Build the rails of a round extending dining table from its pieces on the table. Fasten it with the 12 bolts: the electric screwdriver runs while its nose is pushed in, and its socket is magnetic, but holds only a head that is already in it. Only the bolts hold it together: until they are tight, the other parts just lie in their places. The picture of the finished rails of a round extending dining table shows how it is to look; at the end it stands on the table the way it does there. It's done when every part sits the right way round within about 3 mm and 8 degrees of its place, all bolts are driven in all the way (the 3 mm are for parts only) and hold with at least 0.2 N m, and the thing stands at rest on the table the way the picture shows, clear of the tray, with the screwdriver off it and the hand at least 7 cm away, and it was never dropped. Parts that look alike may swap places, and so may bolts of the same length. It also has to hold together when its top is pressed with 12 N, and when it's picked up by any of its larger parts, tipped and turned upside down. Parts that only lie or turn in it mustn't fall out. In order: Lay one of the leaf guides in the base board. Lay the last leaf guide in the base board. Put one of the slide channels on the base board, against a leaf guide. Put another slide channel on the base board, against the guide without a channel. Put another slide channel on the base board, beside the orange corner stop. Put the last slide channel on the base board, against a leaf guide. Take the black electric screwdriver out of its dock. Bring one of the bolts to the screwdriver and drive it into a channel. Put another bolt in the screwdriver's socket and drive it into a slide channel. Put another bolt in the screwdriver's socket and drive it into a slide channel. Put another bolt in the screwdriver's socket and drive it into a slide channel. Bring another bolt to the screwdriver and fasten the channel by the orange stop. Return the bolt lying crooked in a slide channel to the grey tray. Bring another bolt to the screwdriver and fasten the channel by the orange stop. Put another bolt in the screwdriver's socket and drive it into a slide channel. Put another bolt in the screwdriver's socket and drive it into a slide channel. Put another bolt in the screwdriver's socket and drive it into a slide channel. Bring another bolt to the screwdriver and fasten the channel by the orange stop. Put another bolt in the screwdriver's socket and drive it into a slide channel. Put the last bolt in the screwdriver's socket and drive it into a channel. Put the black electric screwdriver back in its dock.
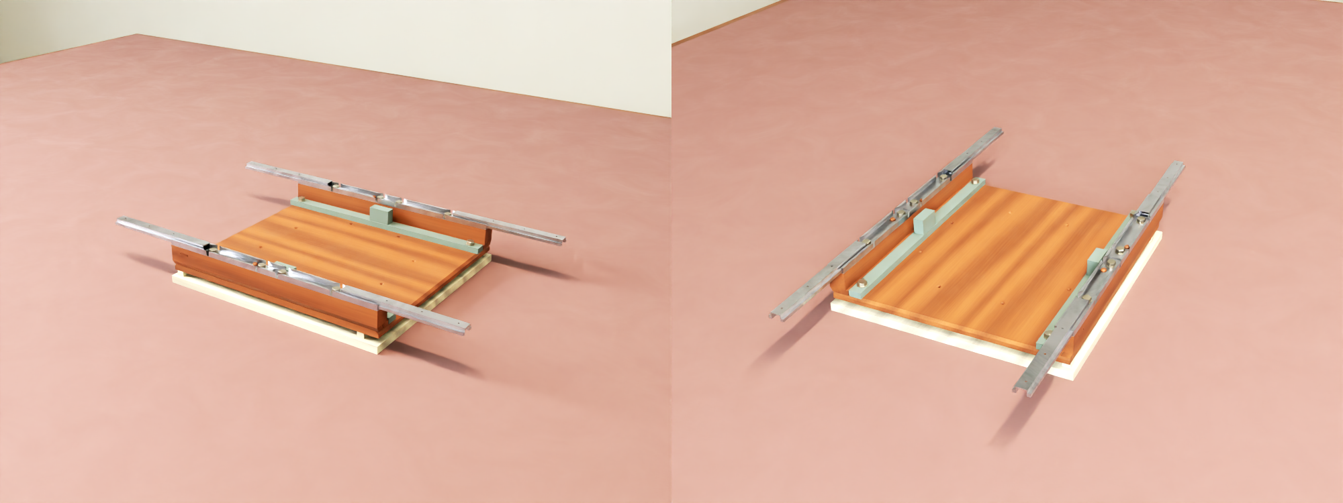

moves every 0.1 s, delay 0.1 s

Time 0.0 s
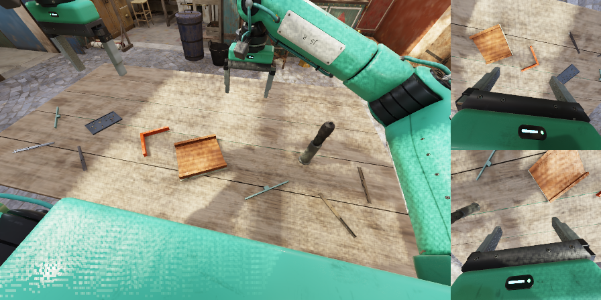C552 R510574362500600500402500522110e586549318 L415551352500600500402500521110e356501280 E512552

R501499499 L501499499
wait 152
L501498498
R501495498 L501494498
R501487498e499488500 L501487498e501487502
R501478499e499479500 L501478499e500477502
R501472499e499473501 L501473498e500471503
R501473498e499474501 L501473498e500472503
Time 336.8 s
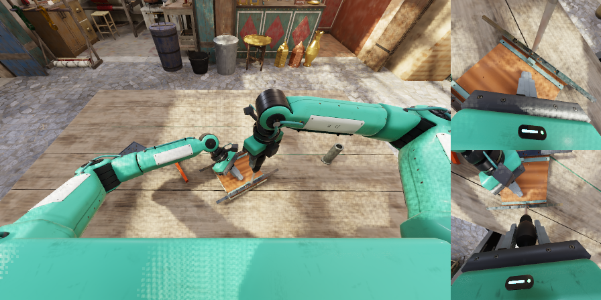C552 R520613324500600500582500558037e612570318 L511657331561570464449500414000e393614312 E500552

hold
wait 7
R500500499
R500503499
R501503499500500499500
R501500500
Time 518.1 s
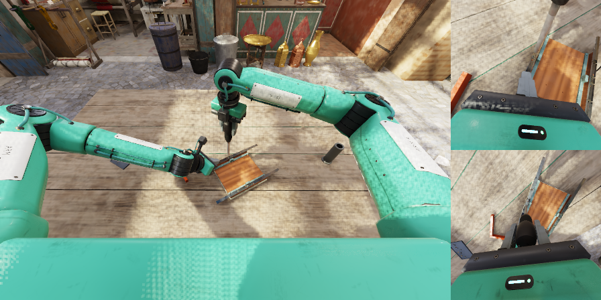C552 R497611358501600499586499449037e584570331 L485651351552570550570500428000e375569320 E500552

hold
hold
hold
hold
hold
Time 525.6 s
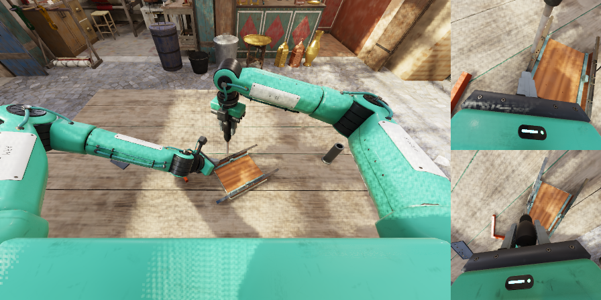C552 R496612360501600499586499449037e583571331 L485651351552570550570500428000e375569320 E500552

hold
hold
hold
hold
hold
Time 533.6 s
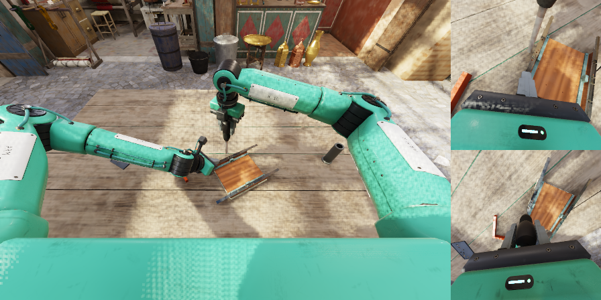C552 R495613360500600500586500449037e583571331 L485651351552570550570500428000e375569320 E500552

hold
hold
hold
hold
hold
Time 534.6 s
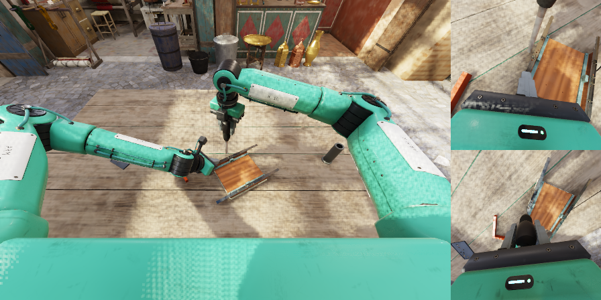C552 R495613360500600500586500449037e583571331 L485651351552570550570500428000e375569320 E500552

hold
hold
hold
hold
hold
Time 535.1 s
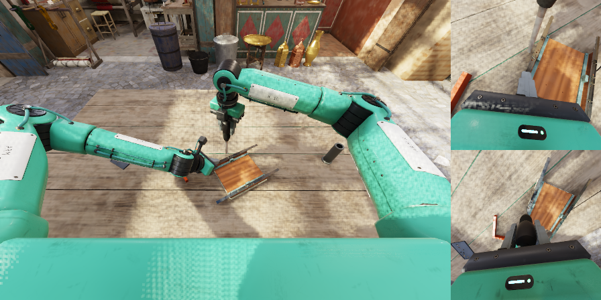C552 R495613360500600500586500449037e583571331 L485651351552570550570500428000e375569320 E500552

R500499499
R499502498499500500500
R498504498
R498505499
R499504499
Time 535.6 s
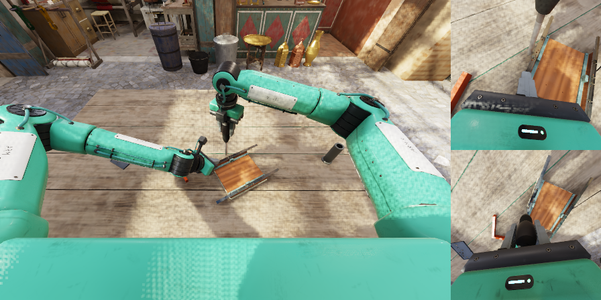C552 R494614360500600499586500449037e582572331 L485651351552570550570500428000e375569320 E500552

R501503499
R502502498
hold
R502499498
hold
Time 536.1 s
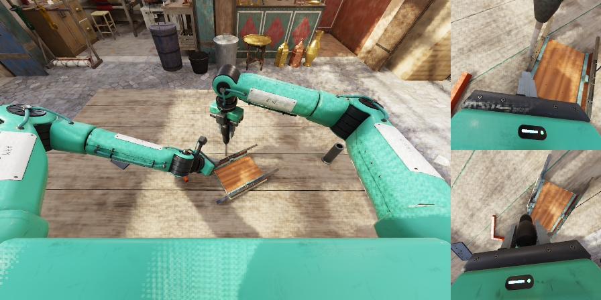C552 R495616360500600499586500449037e582573331 L485651351552570550570500428000e375569320 E500552

R502498498
R502498498
R503498499
R502499499
hold
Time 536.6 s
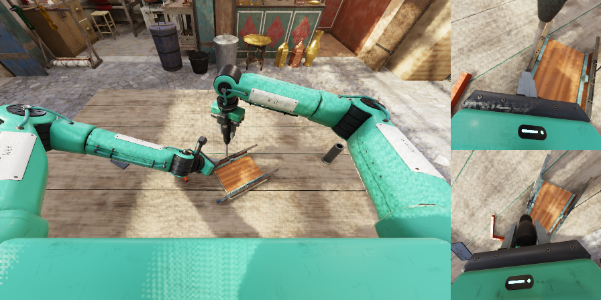C552 R496616359500600499586500449037e583573331 L485651351552570550570500428000e375569320 E500552

hold
hold
hold
hold
hold
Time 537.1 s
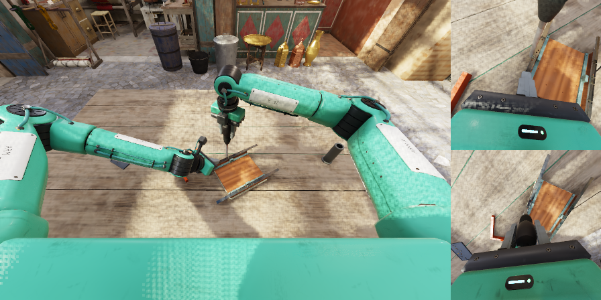C552 R496616359500600500586500449037e583573331 L485651351552570550570500428000e375569320 E500552

hold
hold
hold
hold
R501498500500500499500
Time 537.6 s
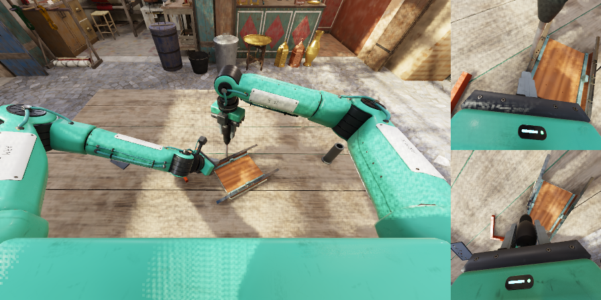C552 R496616359499600499586500449037e584573331 L485651351552570550570500428000e375569320 E500552

hold
hold
R500499499
hold
hold
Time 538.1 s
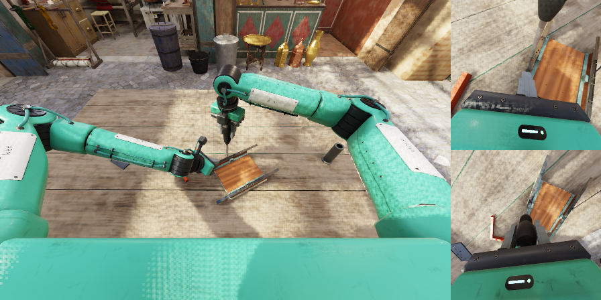C552 R496616359500600499586499449037e583573331 L485651351552570550570500428000e375569320 E500552

hold
hold
hold
hold
hold
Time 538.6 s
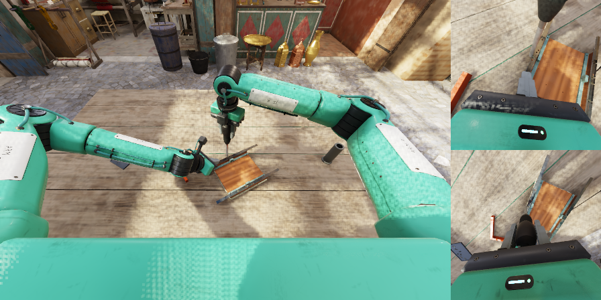C552 R496616359500600500586500449037e583573331 L485651351552570550570500428000e375569320 E500552

hold
hold
hold
hold
hold
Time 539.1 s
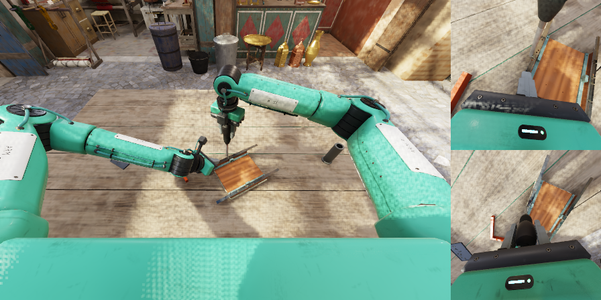C552 R496616359500600500586500449037e583573331 L485651351552570550570500428000e375569320 E500552

hold
hold
hold
hold
hold
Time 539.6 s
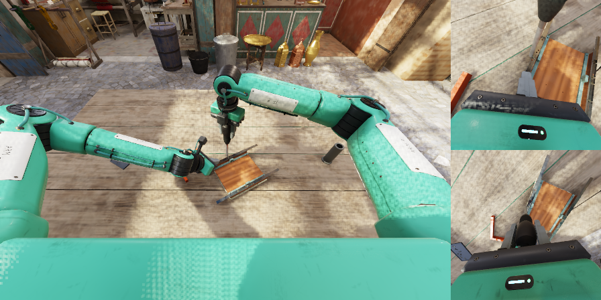C552 R496616359500600500586500449037e583573331 L485651351552570550570500428000e375569320 E500552

hold
hold
hold
hold
hold
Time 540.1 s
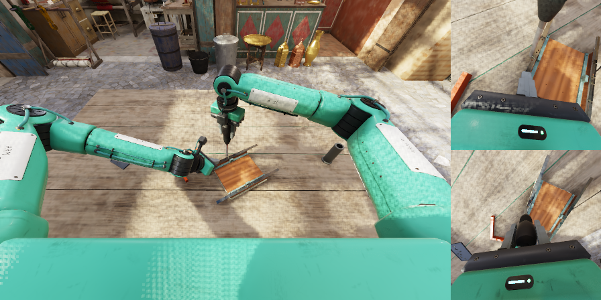C552 R496616359500600500586500449037e583573331 L485651351552570550570500428000e375569320 E500552

hold
hold
hold
hold
hold
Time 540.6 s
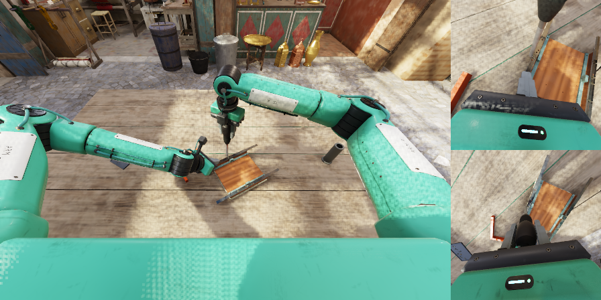C552 R496616359500600500586500449037e583573331 L485651351552570550570500428000e375569320 E500552

hold
hold
hold
hold
hold
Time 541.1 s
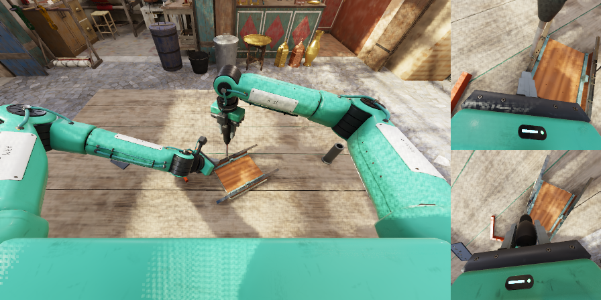C552 R496616359500600500586500449037e583573331 L485651351552570550570500428000e375569320 E500552

hold
hold
hold
hold
hold
